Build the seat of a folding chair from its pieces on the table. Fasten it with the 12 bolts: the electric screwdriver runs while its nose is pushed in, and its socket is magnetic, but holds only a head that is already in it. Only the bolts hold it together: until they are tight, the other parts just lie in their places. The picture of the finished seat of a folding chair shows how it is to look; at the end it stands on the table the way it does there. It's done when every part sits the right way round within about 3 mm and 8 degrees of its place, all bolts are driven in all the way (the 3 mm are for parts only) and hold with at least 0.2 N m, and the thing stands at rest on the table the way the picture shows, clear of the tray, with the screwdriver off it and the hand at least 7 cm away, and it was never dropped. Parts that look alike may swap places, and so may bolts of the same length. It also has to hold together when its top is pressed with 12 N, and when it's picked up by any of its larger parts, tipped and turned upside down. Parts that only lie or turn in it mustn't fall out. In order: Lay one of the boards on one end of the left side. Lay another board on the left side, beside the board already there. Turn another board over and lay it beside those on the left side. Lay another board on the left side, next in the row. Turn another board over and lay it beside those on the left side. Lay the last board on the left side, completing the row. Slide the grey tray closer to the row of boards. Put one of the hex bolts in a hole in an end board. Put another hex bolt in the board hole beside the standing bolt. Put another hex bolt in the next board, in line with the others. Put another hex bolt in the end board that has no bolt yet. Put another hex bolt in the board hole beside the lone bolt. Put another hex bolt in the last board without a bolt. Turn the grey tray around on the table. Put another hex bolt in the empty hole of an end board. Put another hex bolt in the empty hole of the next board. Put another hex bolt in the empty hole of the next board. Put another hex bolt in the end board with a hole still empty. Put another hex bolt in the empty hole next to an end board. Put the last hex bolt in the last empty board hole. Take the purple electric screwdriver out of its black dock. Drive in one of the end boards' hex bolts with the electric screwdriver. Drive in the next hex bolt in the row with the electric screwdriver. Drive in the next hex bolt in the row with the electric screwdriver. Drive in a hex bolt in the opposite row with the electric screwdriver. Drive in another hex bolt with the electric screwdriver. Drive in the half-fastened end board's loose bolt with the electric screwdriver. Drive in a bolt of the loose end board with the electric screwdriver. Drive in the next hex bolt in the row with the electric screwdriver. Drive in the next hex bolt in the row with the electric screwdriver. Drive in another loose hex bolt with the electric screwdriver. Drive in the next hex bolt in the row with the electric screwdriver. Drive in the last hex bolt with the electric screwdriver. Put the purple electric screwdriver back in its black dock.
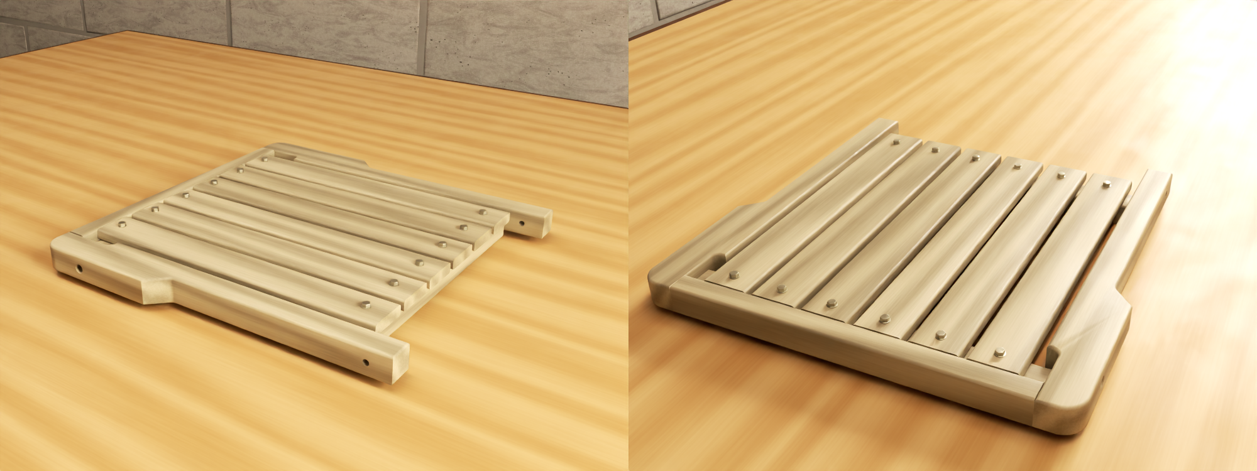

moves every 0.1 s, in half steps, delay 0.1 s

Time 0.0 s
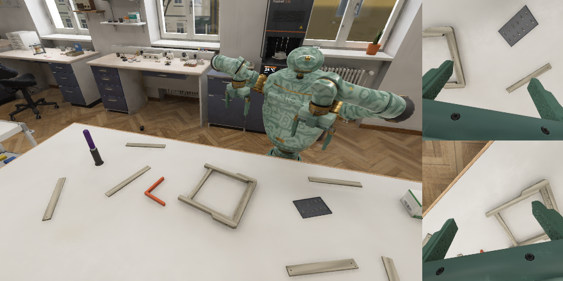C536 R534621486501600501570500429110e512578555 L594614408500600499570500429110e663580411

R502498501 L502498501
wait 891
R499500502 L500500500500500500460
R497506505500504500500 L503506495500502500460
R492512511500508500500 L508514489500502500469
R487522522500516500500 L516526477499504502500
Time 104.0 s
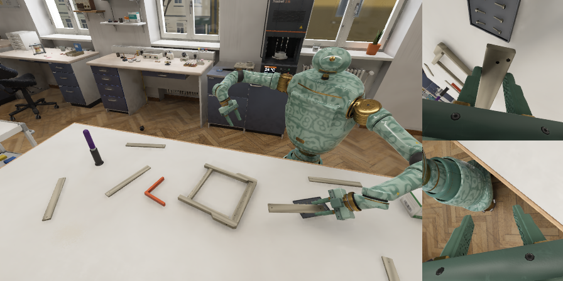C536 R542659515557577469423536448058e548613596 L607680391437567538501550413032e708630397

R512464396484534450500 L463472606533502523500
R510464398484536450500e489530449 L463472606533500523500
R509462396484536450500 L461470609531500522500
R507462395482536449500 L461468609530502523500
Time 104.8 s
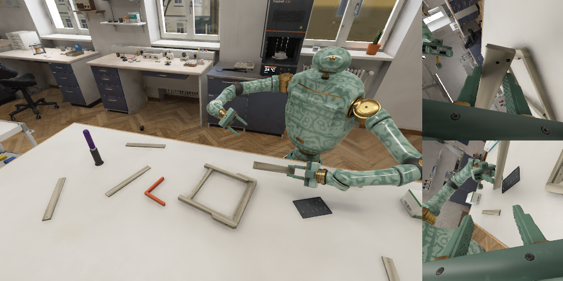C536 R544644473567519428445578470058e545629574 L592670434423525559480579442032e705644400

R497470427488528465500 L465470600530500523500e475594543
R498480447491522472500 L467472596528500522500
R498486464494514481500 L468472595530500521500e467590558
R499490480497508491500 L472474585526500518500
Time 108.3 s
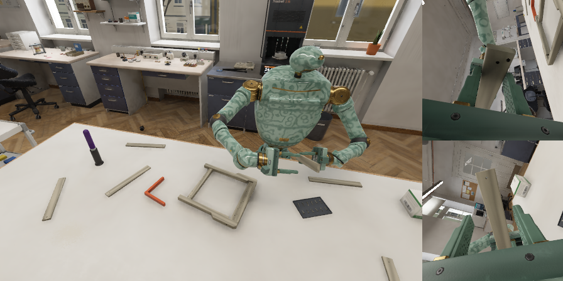C536 R594639403600500490495587451058e511635475 L611659436404483479495587450032e720674494

B504483538
B503486529
B502491519
B501496509
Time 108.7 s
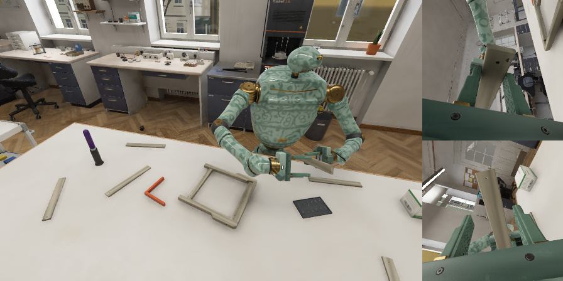C536 R601639400600500499500587451058e513635465 L615660435406483470500587450032e719674502

hold
hold
hold
hold
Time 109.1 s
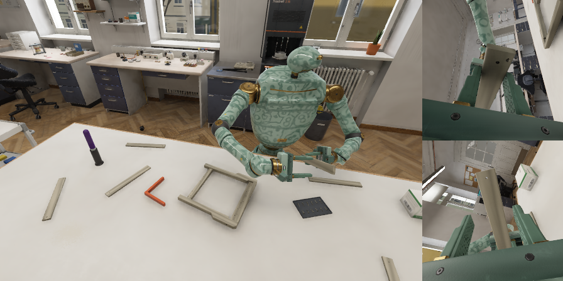C536 R602639400600500500500587451058e513635464 L616659435406483470500587450032e719674502

hold
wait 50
R507498500
R516498499
R526496498
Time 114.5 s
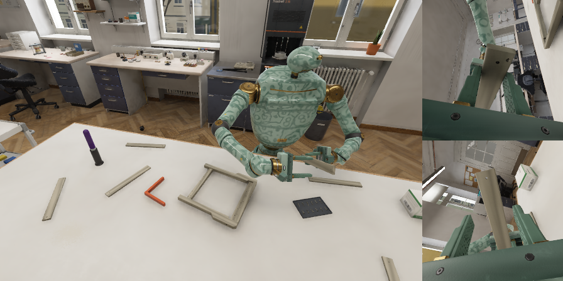C536 R603639400600500500500587451058e514635464 L616659435406483470500587450032e719674502

R533496498
R538498497
R541500497498500499500
R536500498
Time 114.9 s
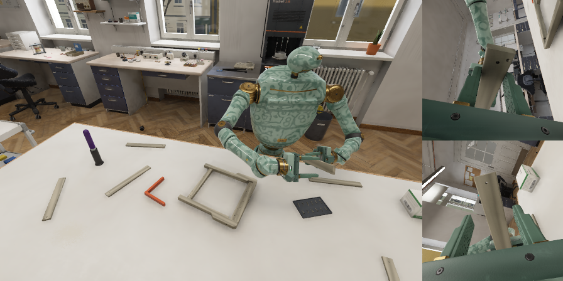C536 R611639399600499500500587451058e519636461 L616659435406483470500587450032e719674502

R526500501
R515498503
R509498501
hold
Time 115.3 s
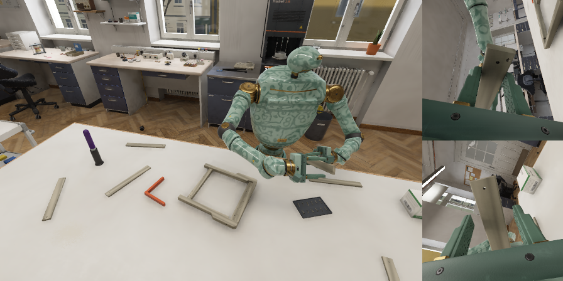C536 R615639399600499500501587450058e521636460 L616659435406483470500587450032e719674502

hold
hold
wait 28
R502498501
R503498502500500500460
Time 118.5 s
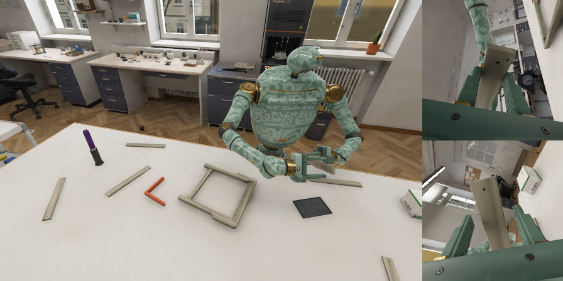C536 R615639399600499500501587450058e521636460 L616659435406483470500587450032e719674502

R503498502500500500460
R500498503500500500460
hold
hold
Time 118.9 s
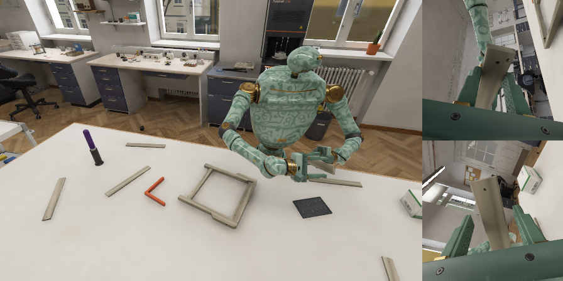C536 R616639399600499500501587451043e521636460 L616659435406483470500587450032e719674502

R500500500500500500460
R500500500500500500490
R500500500500500500490
R499498502500500500490
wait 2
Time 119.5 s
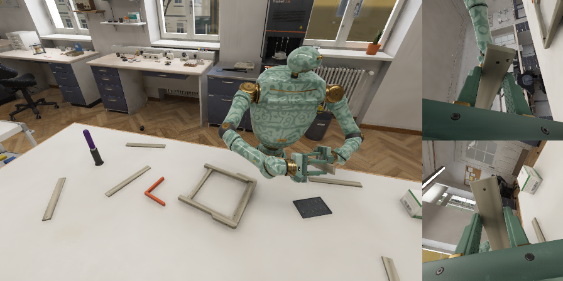C536 R615639399600499500501587451033e521636460 L616659435406483470500587450032e719674502

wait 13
L502498501500500500525
hold
L499500502
L499500502
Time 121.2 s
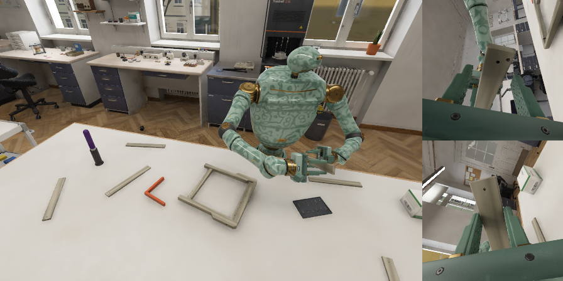C536 R615639399600499500501587451033e521636460 L616659435406483470500587450057e719674502

hold
L506500502
L514502505
L529504511
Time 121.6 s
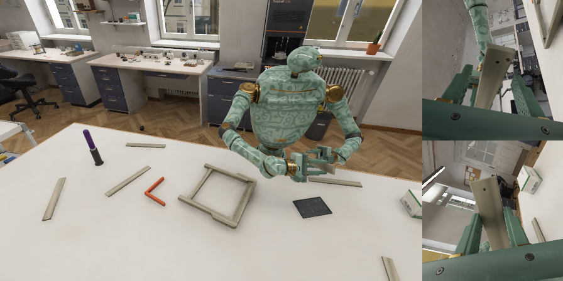C536 R615639399600499500501587451033e521636460 L617660435406483470500587450057e719674503

L545506516500500497500e521498536
L561510521501502488500
L572508523503504482500
R494502501498500503500 L581510520505504472500
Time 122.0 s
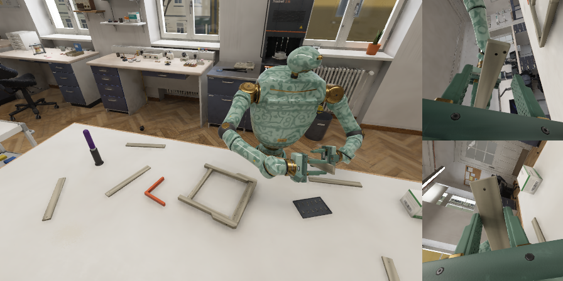C536 R615639399600499500501587451033e521636460 L627662439405488471505587451057e729669511

R484506501496498509500 L586514516506506460500
R464514499495494518500 L590514511507506451500
R446524497493492527500 L590516511509508445500
R427536493491490538500 L590516511508508442500
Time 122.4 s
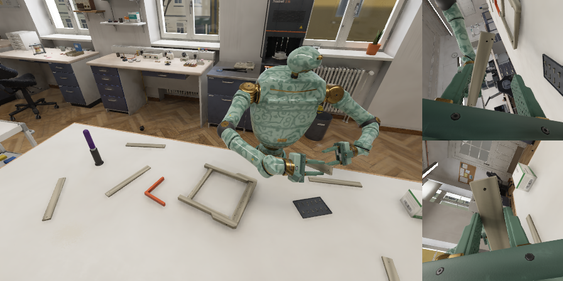C536 R610641399600509502494585448033e518631460 L646665442405519474529584454057e745645512

R411546492487486547500 L594516509508508442500
R401550492485484553500 L596516509510508441500
R400552494484484555500 L598514507510508441500
R401552492486484556500 L598510507510508441500
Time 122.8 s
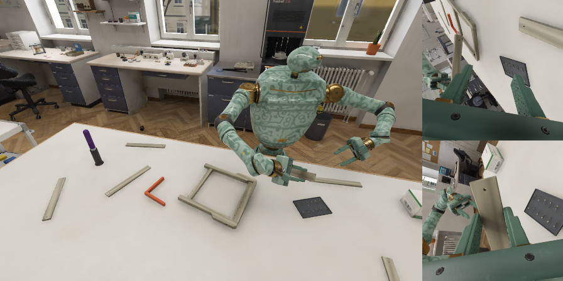C536 R591651397590542509472573438033e516621460 L666668444421558482559568457057e750628513

R400552489486484556500 L601510509508508440500
R398550485486484556500 L604508509509508438500
R395548486486484556500 L605504510511506439500
R391546485483484556500 L600502511510506441500
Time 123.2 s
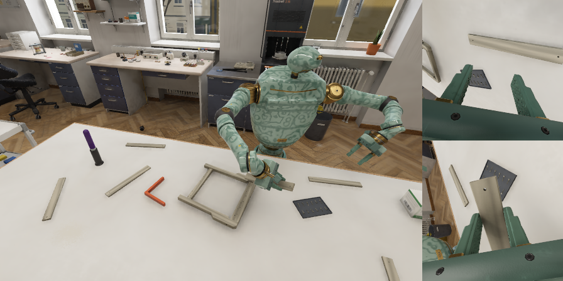C536 R566664394561578511453547425033e518613458 L690670446457590492583536456057e751623513

R389544484483484556500 L594504512510508444500
R389542484484484555500e509474497 L584504509507508451500
R394542485485484553500 L569502506507506459500
R404536484486486549500 L550500505505502469500
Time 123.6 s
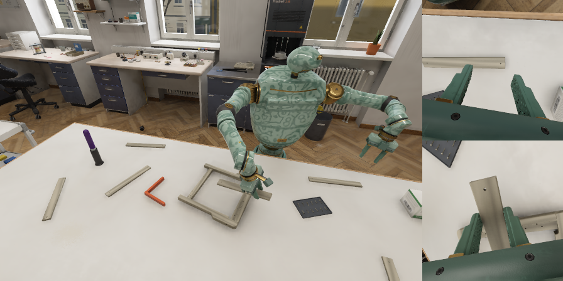C536 R545672391530595507450522416033e519608458 L706670448487599497588511454057e750623511

R415532485489490541500 L531500507502502480500
R438522488491492530500 L517498504501502488500
R461512493493494520500 L508498503
R481504496496496512500
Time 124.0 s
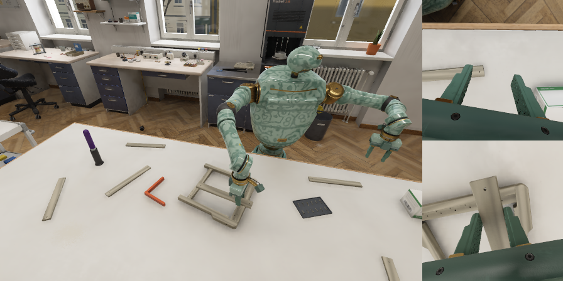C536 R530678388504600501453503412033e519608458 L712670449500600499588500453057e750622510

hold
L499500502
hold
hold
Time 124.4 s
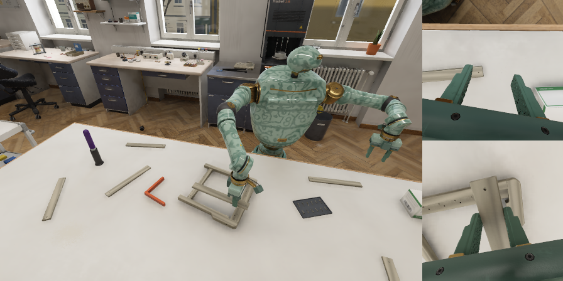C536 R528679388501600500454500411033e519608458 L712670449500600499588500452057e750622510

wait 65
R497502500
R493506503
R491514506
R483526510500502500500
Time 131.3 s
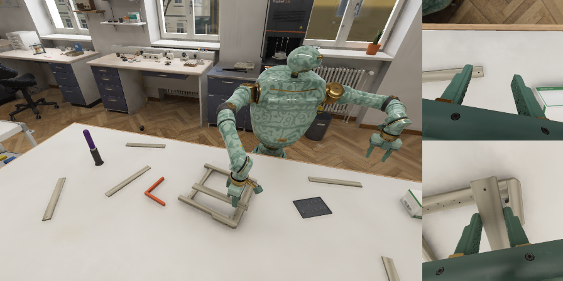C536 R527680388501600500454500411033e518609459 L712670449500600499588500452057e750622510

R476536513
R474544513
R474544513500502500500
R474540513
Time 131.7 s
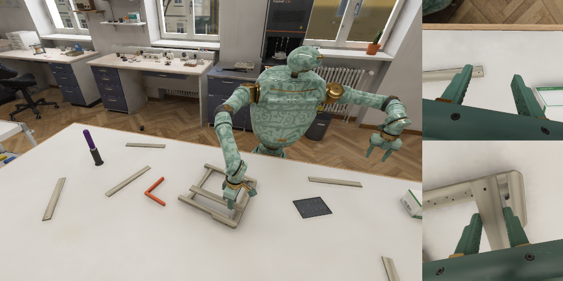C536 R522689391501600500452500412033e515614460 L712670449500600499588500452057e750622510

R478532511
R484522509
R492512504
hold
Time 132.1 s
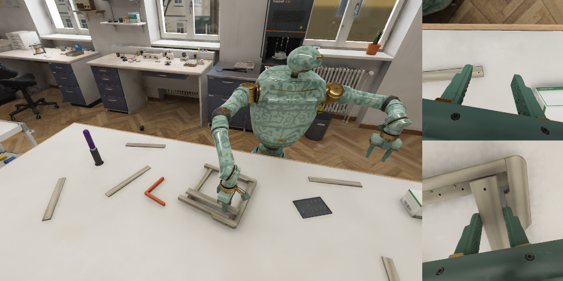C536 R518695392501600500452500412033e513617461 L712670449500600499588500452057e750622510

R500500500
hold
hold
hold
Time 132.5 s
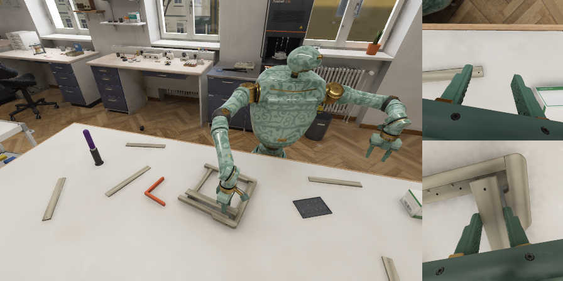C536 R518695392501600500452500412033e514617461 L712670449500600499588500452057e750622510

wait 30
R500500503
R500502503
R500506503
R500510500498500499500
R501512498
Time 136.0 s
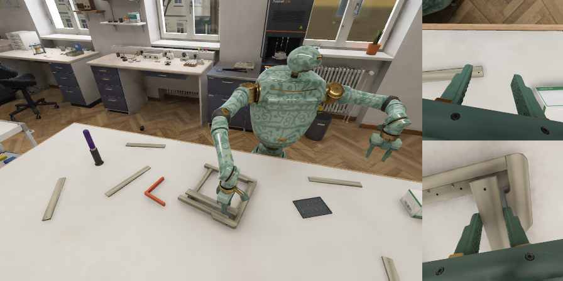C536 R518696392501600500452500412033e513618461 L712670449500600499588500452057e750622510

R501510498500500497500
R502506501500500497500
R502504501497500498500
hold
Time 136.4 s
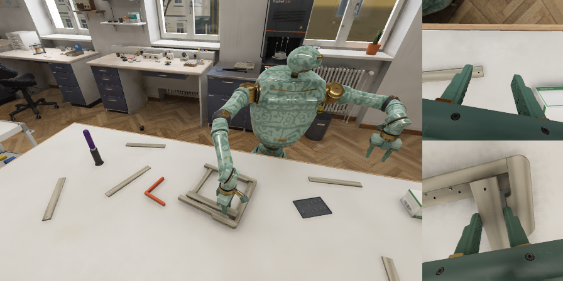C536 R519698392503600498452500412033e513619461 L712670449500600499588500452057e750622510

R502498501500500497500
hold
hold
hold
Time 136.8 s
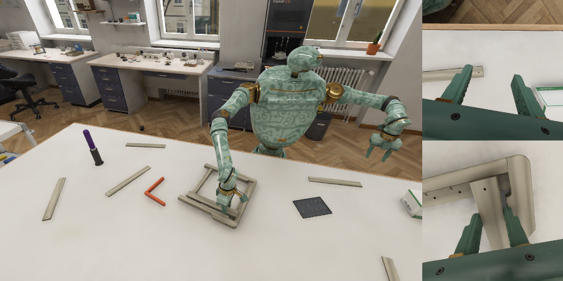C536 R519698392504600498452500412033e513619462 L712670449500600499588500452057e750622510

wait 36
R500500500500500500515
R500500500500500500508
hold
hold
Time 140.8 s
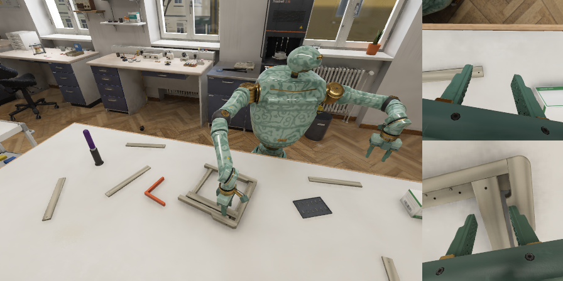C536 R519698392504600499453500412041e513619461 L712670449500600499588500453057e750622510

hold
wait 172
R500496500
R499490502 L498502499500506500500
R499482502 L495504497500514500500
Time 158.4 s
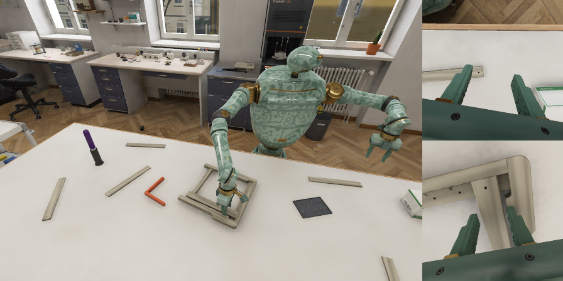C536 R519698392504600498452500412041e513619461 L712670449500600499588500452057e750623510

R498470503 L490508493500522500500
R499458509 L485512487500532500500
R497448522 L481516482500544500500
R498446538 L477520481500554500500
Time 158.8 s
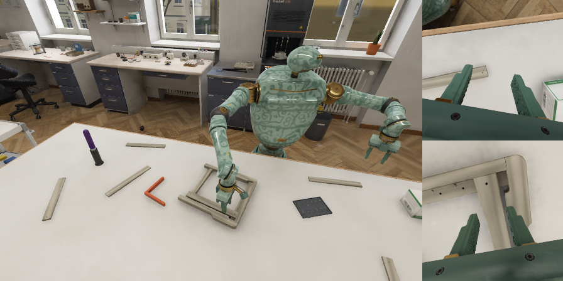C536 R518691393504600498452500412041e509613464 L710673446500600500576500435057e749626506

R498452559 L474522482500558500500
R497458578 L472522481498560499500
R493464590502502501500 L469520481498560499500
R495468599 L468518480500560500500
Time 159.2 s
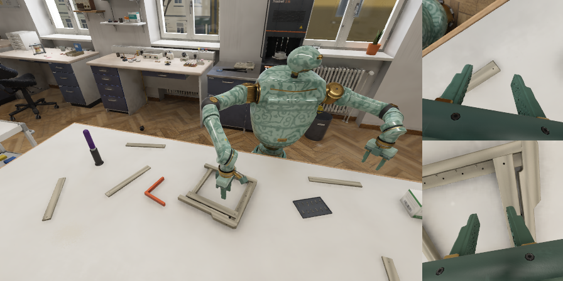C536 R517680409503600498452499412041e495605477 L703678441500600500537500407057e745633500

R497472605503500502500 L469520481500558500500
R501474608 L473520483498554499500
R502474606 L478518487497546500500
R502476599504500501500 L480514491499538502500
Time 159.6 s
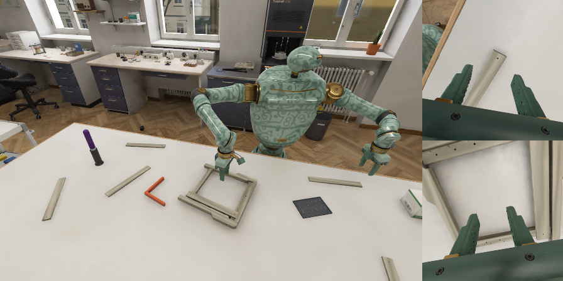C536 R517675429502600498452499412041e484604495 L698682438500600500501500400057e741639494

R498480584 L486510492500526500500
R495486570 L492506494500514500500
R496490551 L497502498500506500500
R499492533502500501500
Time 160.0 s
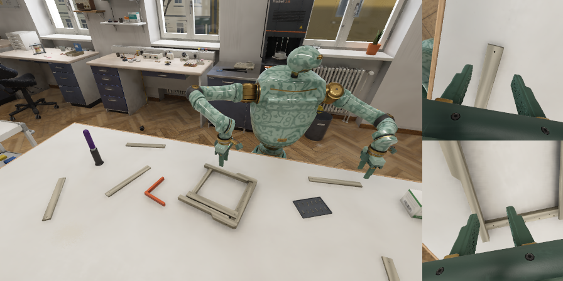C536 R517671445501600499452500412041e478607508 L695684436500600500484500401057e739641493

R500496517
hold
hold
hold
hold
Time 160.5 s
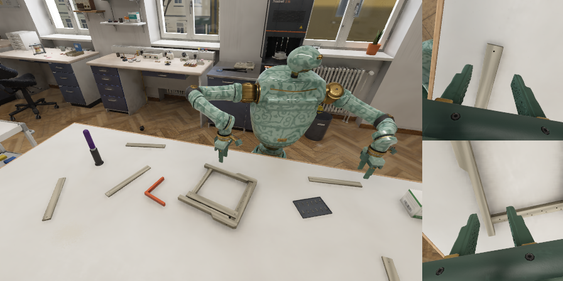C536 R517671448501600500452500412041e478608509 L695684436500600500484500401057e739641493

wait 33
L497502500
L494510501
L488524504
L484540506
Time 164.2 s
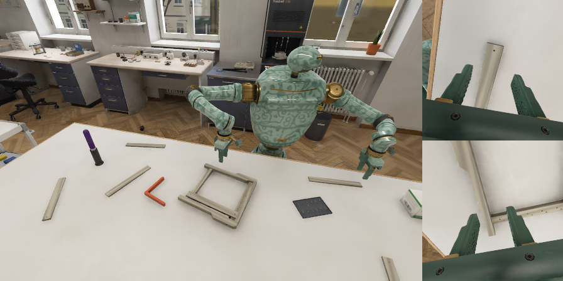C536 R517671448501600500452500412041e478608509 L693688436500600500484500401057e738642493

L481552506
L478560507
L481558506e483542507
L488546504
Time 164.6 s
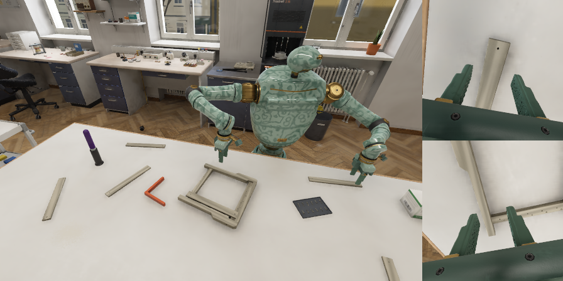C536 R517671448501600500452500412041e478608509 L689701438500600500484500401057e735650493

L494532501
L497520500
L497510500
hold
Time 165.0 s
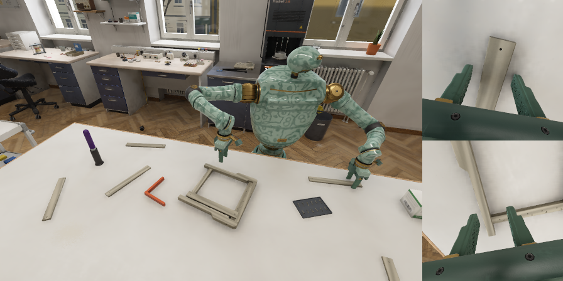C536 R517671448501600500452500412041e478608509 L688704437500600500484500401057e733653494

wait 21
L500498500
L500498500500500500460
L500498500500500500460
L499498502500500500460
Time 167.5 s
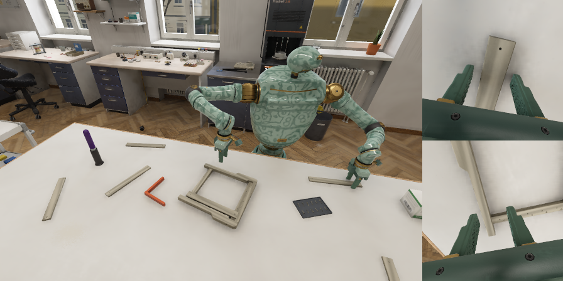C536 R517671448501600500452500412041e478608509 L688704437500600500484500401033e733653494

hold
L500498500
L500490500
L500480500
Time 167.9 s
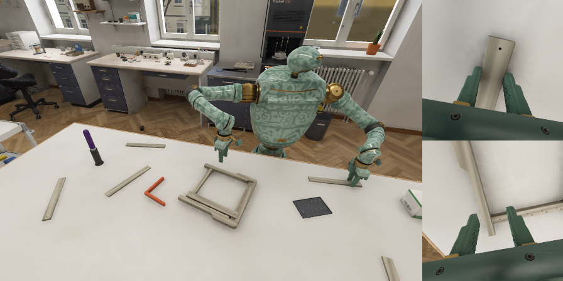C536 R517671448501600500452500412041e478608509 L688703437500600500484500401033e734653494

L501464496
L499452487500498500500
L495446469500496500500
L493446451500492500500
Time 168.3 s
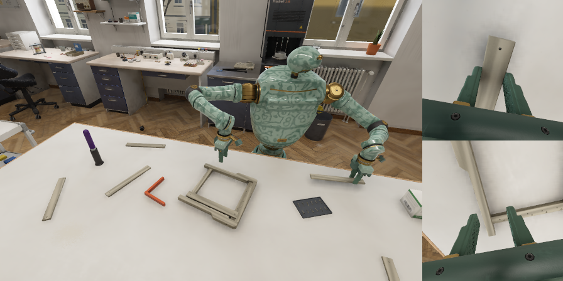C536 R517671448501600500452500412041e478608509 L688694434500600500485500401033e734648490

L489456432500490500500
L487466418500488500500
L488470409498488499500
L489470404497486500500
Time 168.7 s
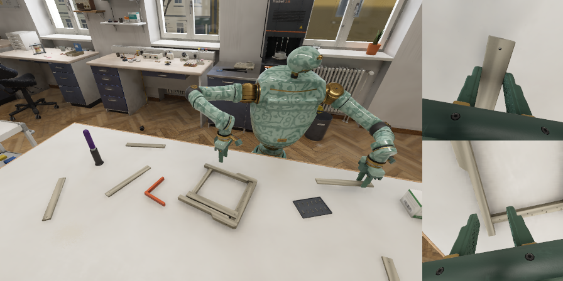C536 R517671448501600500452500412041e478608509 L686686417500600501493501400033e725645476

L487468406497486500500e433486439
L488470409497488500500
L488476419498490499500
L490480434497490498500
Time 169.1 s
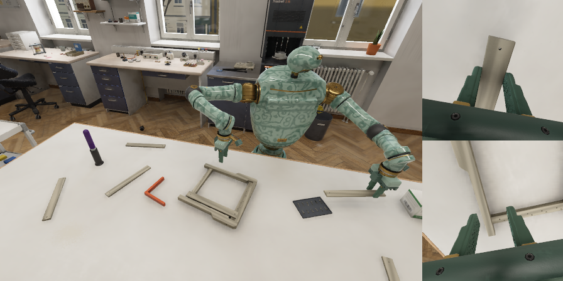C536 R517671448501600500452500412041e478608509 L683680396500600501503501400033e710640463

L493486454
L497492473497496500500
L499496487
hold
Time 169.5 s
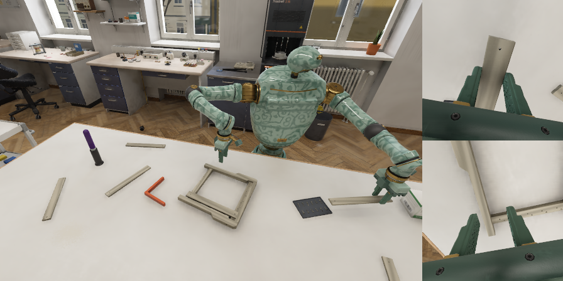C536 R517671448501600500452500412041e478608509 L682678391500600500506500400033e703637459

hold
hold
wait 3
B499494492
B497483477
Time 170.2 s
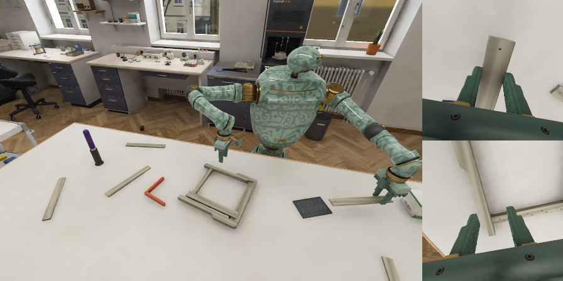C536 R515670449500600500451500413041e477608511 L681679390500600500505500400033e702637458

B494471462
B492462450
B491457443
B491457442
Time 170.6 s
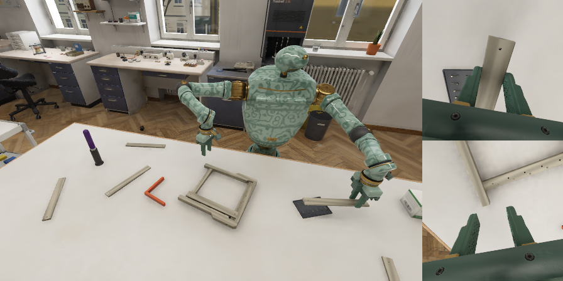C536 R486671467501600500440500420041e457608534 L642678386500600500491500400033e673637451

B492461448
B494469458
B496480473
B498490487
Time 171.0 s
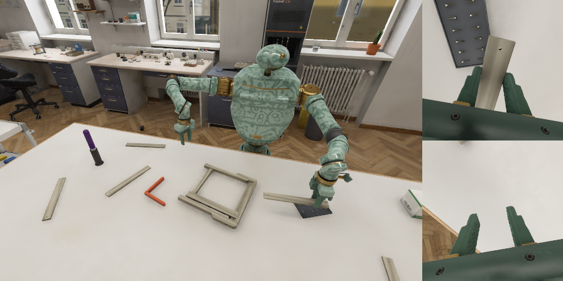C536 R463671487501600499430500428041e443608556 L607678387501600500479500402033e647637447

B501489485
B502479471
B502467455
B503458443
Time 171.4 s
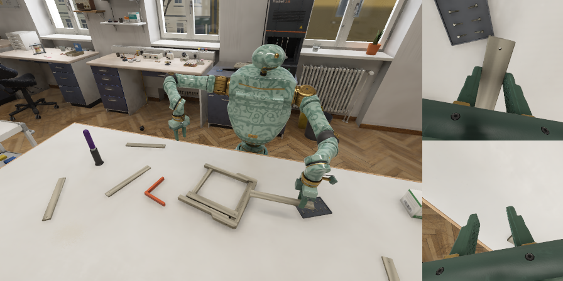C536 R450670499500600500424500434041e435608570 L585679387499600500471500404033e628637444

B503455438
B502457441
B502463449
B502473462
